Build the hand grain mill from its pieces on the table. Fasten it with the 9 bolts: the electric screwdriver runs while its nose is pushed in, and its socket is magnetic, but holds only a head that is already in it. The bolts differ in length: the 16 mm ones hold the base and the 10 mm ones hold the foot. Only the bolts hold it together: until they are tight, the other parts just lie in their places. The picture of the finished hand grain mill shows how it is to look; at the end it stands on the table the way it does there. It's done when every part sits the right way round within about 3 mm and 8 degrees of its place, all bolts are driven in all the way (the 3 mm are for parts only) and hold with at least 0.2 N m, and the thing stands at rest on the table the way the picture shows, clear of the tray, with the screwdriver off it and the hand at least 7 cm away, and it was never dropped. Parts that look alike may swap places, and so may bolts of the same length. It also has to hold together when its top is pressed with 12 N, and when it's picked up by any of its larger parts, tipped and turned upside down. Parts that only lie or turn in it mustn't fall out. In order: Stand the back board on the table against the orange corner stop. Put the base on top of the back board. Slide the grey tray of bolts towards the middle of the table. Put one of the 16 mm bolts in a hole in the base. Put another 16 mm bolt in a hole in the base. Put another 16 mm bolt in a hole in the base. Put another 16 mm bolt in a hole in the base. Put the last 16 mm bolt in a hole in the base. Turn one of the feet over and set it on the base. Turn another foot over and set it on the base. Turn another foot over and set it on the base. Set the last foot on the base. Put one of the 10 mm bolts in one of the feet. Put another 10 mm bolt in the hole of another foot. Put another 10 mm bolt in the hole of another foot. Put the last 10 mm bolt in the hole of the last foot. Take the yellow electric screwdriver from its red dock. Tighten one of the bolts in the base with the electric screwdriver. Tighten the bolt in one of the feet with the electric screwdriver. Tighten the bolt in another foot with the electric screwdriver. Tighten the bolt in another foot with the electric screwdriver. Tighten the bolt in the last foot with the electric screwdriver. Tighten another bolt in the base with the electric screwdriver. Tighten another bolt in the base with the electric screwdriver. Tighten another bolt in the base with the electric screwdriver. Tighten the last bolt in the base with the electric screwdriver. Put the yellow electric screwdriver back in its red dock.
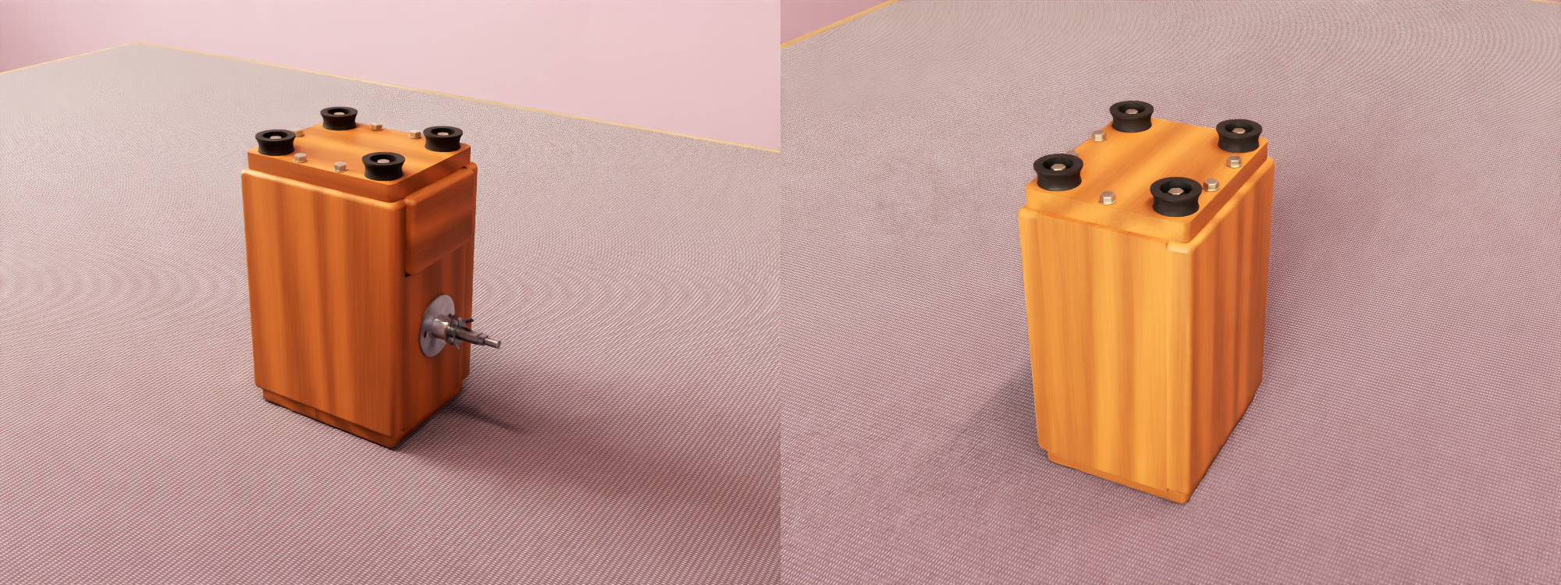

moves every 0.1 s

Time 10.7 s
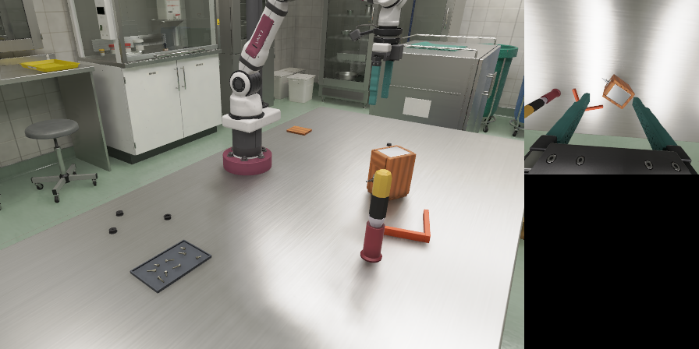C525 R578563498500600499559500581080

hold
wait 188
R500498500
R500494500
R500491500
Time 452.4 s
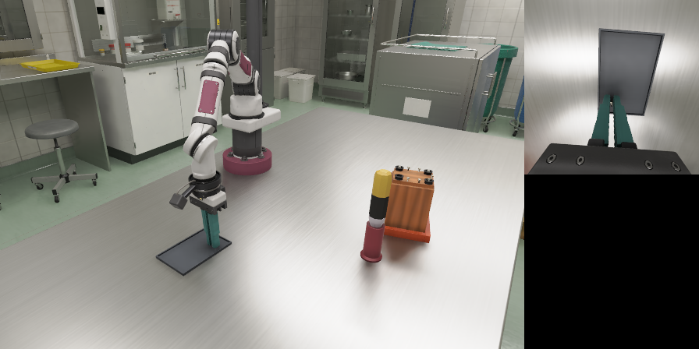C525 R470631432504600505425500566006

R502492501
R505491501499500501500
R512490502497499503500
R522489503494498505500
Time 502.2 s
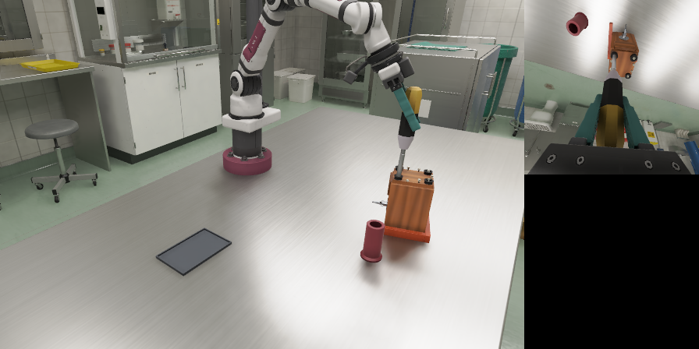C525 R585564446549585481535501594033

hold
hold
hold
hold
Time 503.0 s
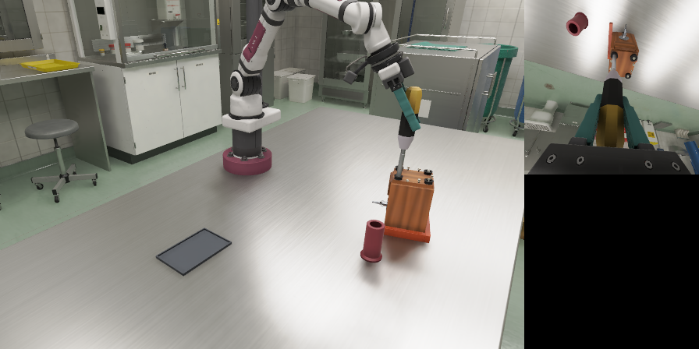C525 R585564446549585481535501594033

hold
hold
hold
hold
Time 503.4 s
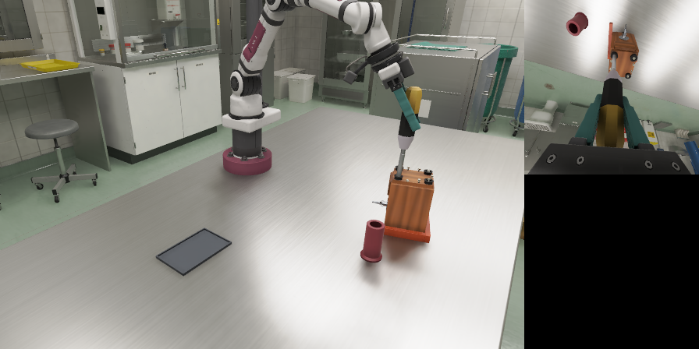C525 R585564446549585481535501594033

hold
R500500500
R500502500
R501505500
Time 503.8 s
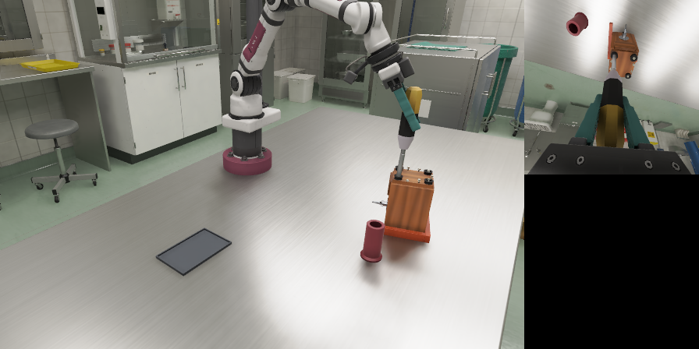C525 R585564446549585481535501594033

R501508499
R502508499
R502509499
hold
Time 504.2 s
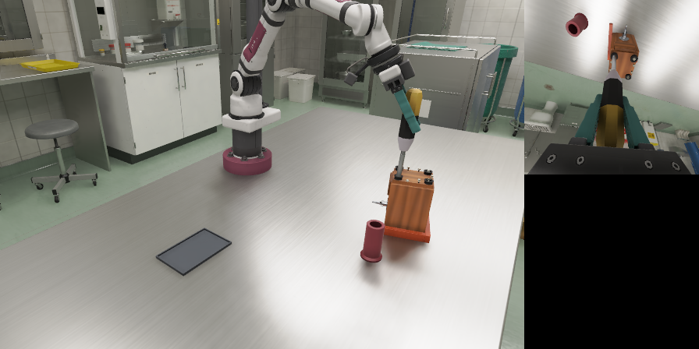C525 R585565446548586481535501594033

hold
R501509499
hold
R501509500
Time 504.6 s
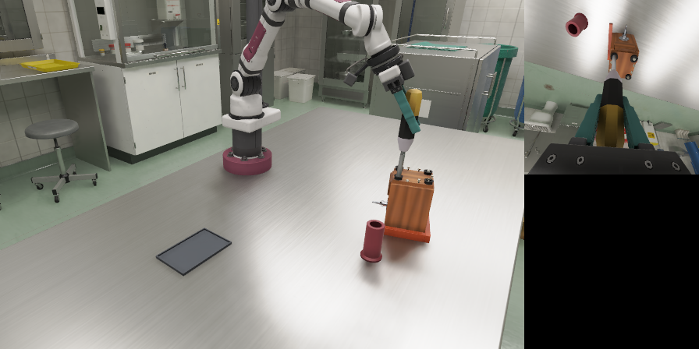C525 R585565446549585482535500594033

hold
hold
R502510499
R501510499
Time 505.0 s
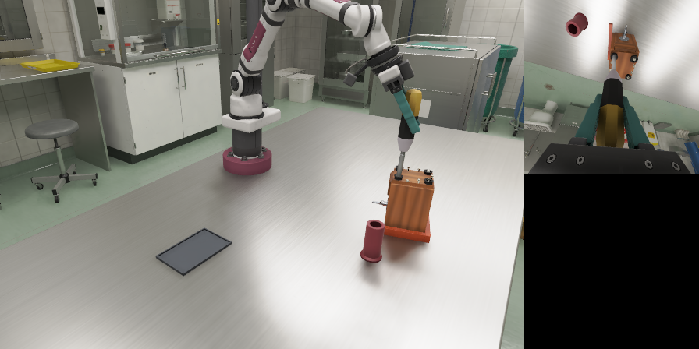C525 R585565446548585481535500594033

hold
hold
hold
hold
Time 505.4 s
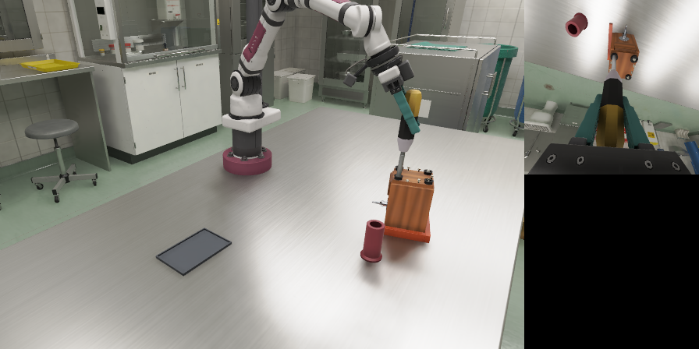C525 R585565446549585481535500594033

R501510499
hold
hold
hold
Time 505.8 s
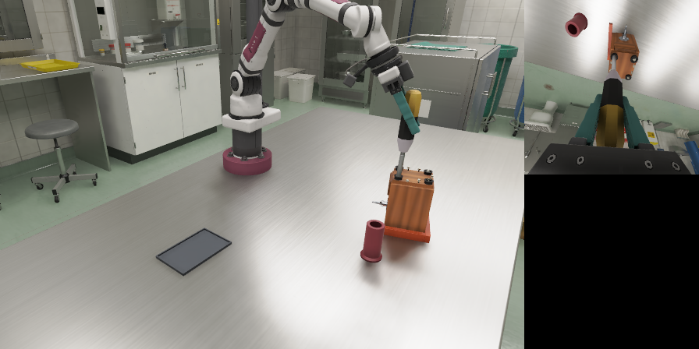C525 R585566446549585482535500594033

R502509500
hold
hold
hold
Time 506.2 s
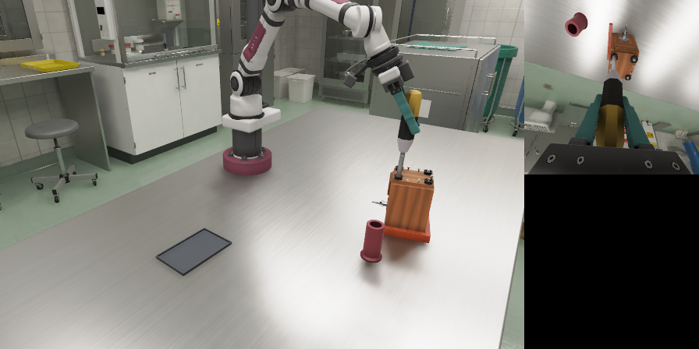C525 R585566446549585482534500594033

R501509499
hold
hold
hold
